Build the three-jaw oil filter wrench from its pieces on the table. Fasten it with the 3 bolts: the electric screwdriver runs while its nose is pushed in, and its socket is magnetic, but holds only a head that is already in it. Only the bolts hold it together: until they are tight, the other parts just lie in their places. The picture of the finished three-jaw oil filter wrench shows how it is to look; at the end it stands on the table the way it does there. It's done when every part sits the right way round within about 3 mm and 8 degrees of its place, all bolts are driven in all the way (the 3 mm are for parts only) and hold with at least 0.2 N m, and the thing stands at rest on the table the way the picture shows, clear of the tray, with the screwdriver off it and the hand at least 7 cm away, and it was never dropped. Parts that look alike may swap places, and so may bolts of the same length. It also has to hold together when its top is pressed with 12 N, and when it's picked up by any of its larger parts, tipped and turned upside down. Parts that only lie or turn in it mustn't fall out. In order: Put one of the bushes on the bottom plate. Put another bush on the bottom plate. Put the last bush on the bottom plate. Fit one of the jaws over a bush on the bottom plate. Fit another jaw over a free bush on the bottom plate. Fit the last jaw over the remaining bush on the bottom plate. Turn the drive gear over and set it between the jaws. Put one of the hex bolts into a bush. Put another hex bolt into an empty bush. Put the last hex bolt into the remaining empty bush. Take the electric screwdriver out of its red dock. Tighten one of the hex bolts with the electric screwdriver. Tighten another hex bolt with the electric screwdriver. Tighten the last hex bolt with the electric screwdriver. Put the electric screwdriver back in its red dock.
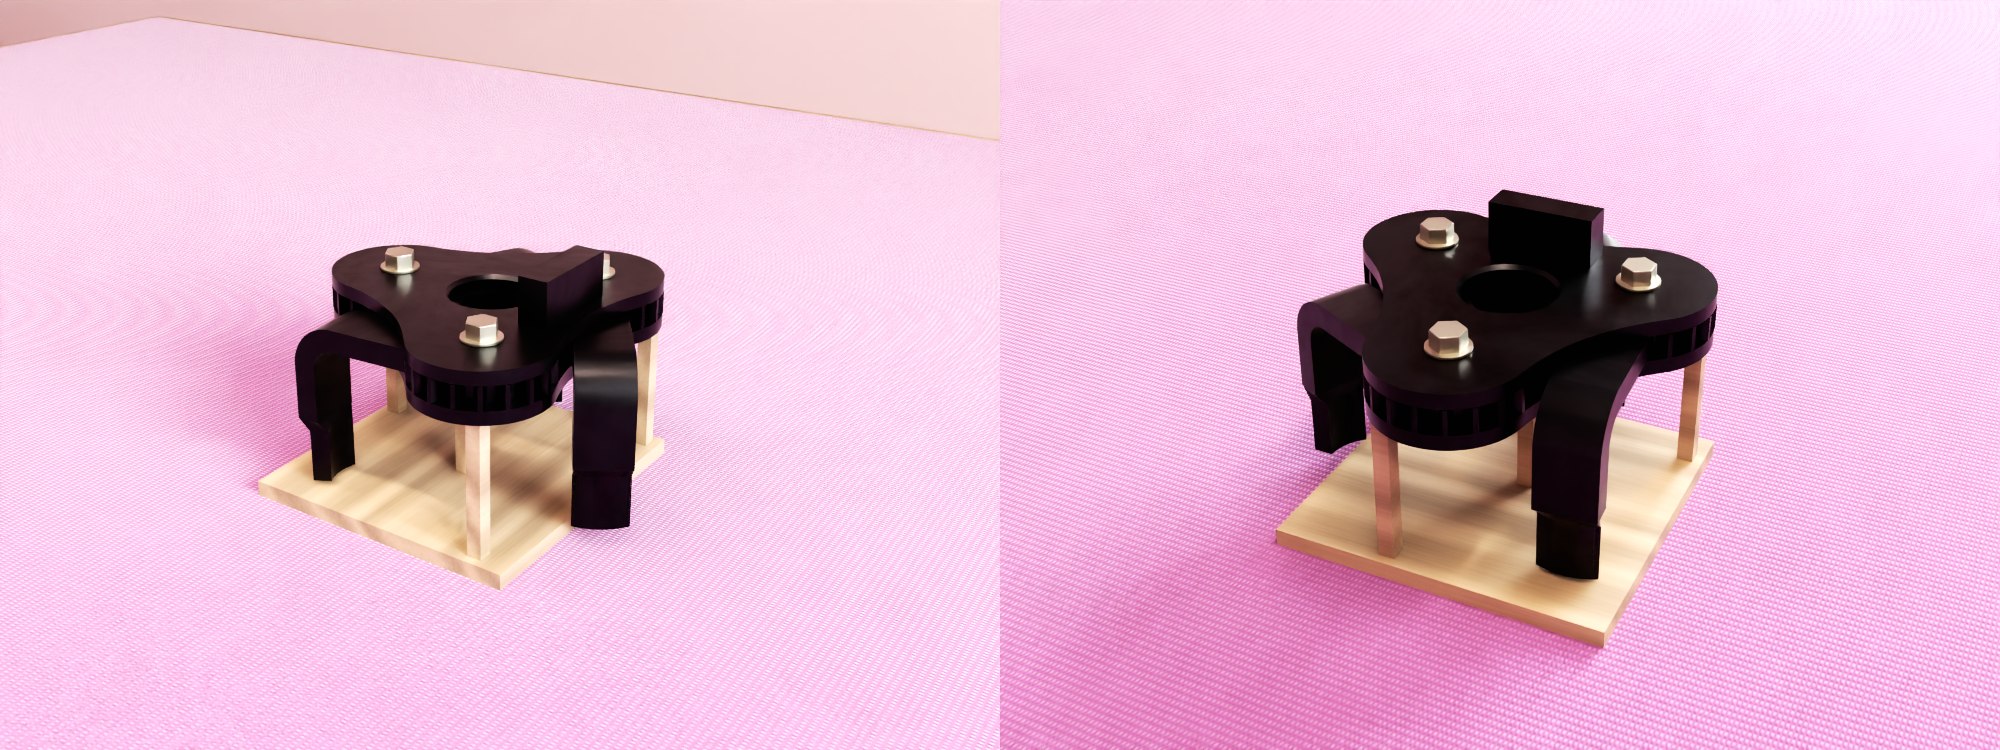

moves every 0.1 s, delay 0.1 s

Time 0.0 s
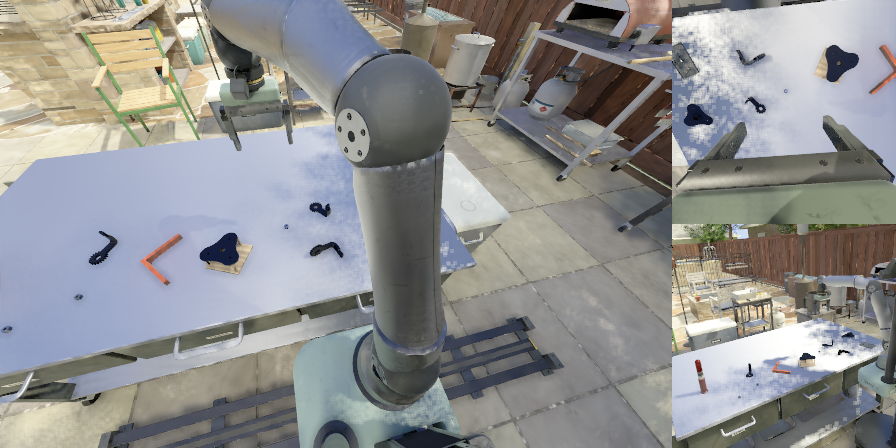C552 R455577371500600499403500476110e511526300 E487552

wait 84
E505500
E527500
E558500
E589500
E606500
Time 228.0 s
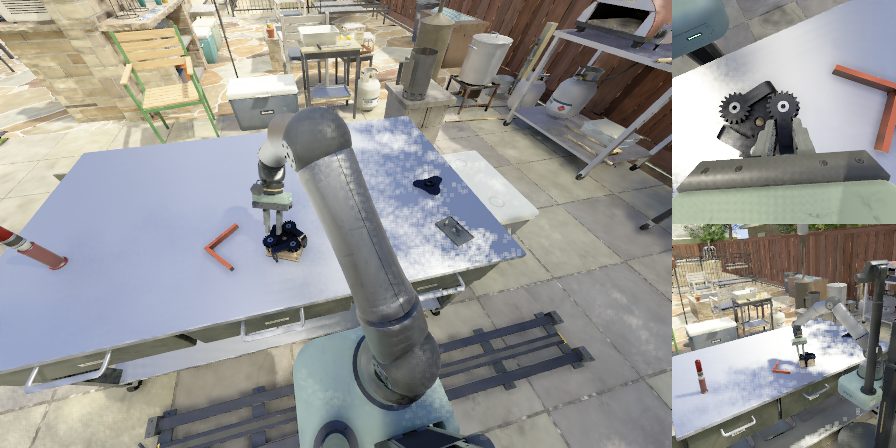C552 R448645356493584446401501513025e492546324 E487552

R500491500
R500489500
R501489500
R501492500
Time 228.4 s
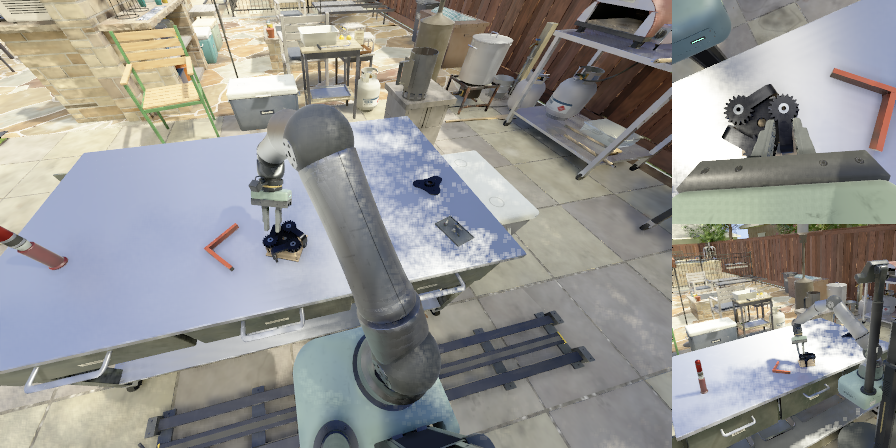C552 R448641356493584446401501513025e493544322 E487552

R500495500
hold
hold
hold
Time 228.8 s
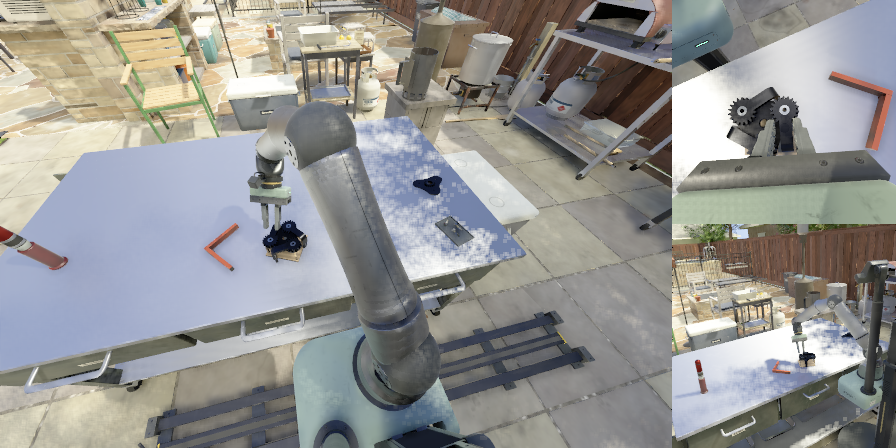C552 R448640356493584446401501513025e493544322 E487552

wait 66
R500499500
R499497500
R499496500
R500495500
R500494500
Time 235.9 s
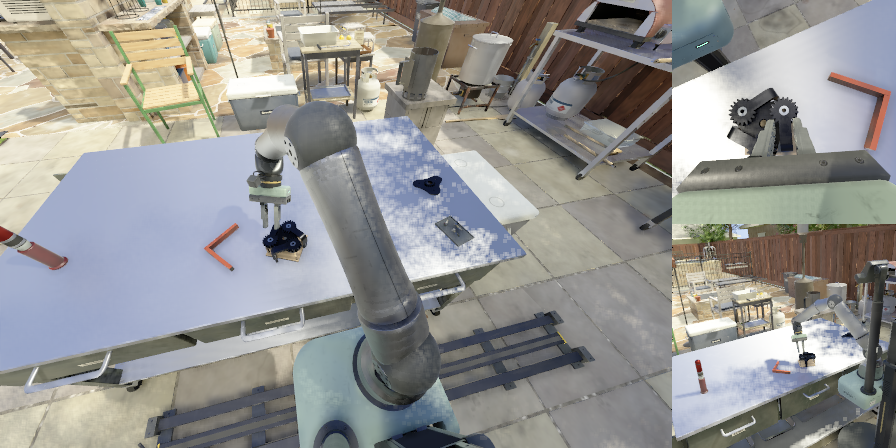C552 R448638356493584446401501513025e494543321 E487552

R500494500
R500496500
hold
hold
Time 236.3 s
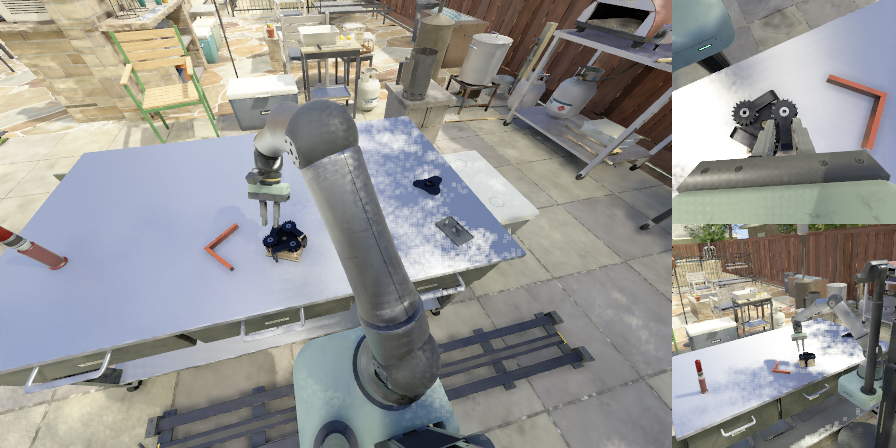C552 R448636356493584446401501513025e494543321 E487552

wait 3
B500498500
B500493500
B500486500
B500478500
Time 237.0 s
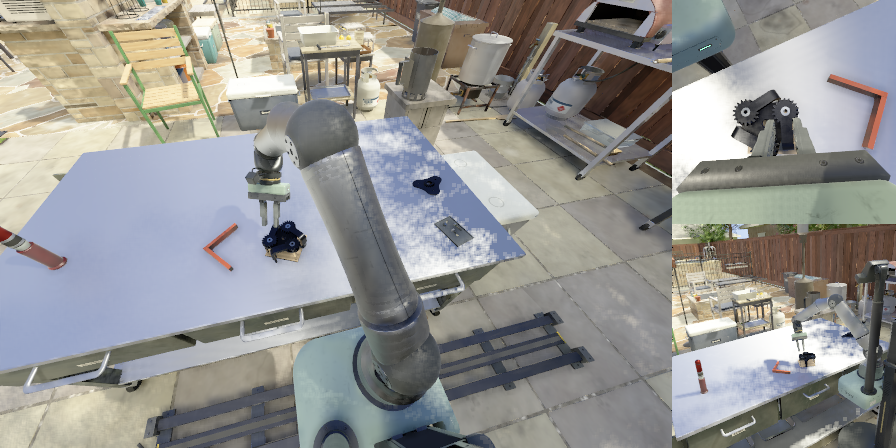C552 R448636356493584446401501513025e495543321 E487552

B499472501
B499465501
B500459501
R500500501 B500454501
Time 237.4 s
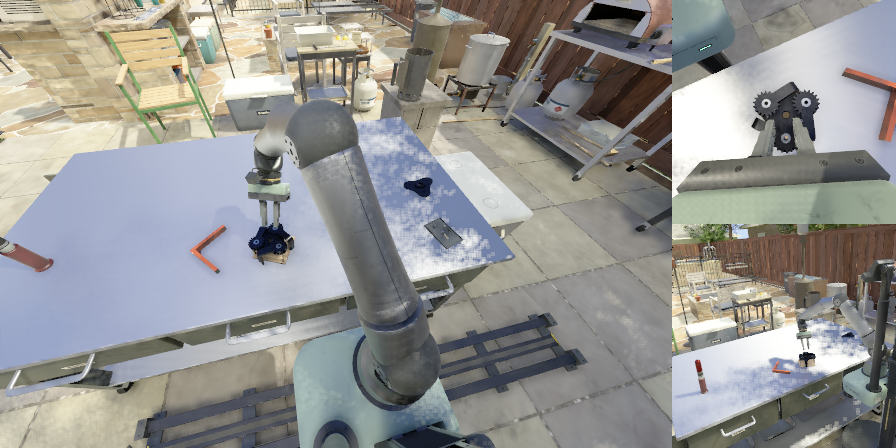C552 R448636356493584446401501513025e497543321 E487552

B499449501
B498444501
B499440501
B500436501
